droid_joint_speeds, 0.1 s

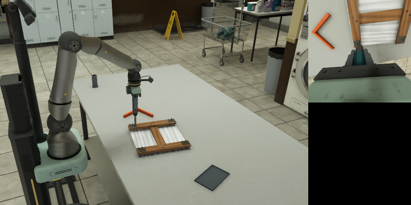R joints -5 9 7 116 -2 55 21, 445 80 168, 0 0 -100, -14 -99 0, 27. Torso joints 405. Base. Camera -22 -1293 919, 35 82 -45, 92 -39 0

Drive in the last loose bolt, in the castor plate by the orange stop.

[0.00, -0.01, 0.00, -0.01, 0.00, 0.02, 0.00, 0.85, 0.000, 0.000, 0.000, 0.00]
